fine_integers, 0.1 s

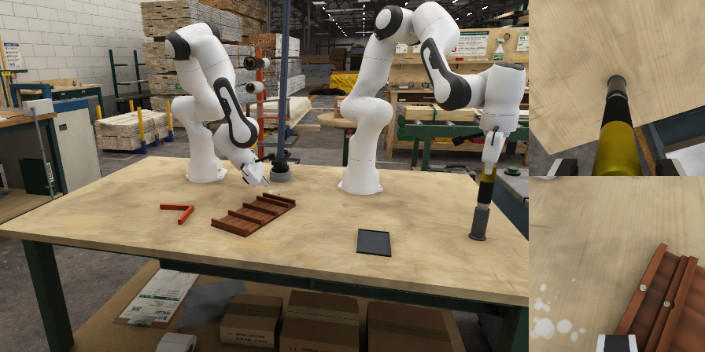R 253 -4 67, -10 66 -75, 99 15 0, 0. L 423 715 230, 0 0 -100, -93 36 0, 60. Camera 1548 339 538, -92 -25 -31, -25 97 -2
25268,-370,6722,-16419,-19102,-6296,0,42317,71524,23017,17730,-25895,-27,5997

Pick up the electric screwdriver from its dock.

25282,-389,6722,-16420,-19084,-6298,0,42312,71598,21217,17747,-25926,-40,5997
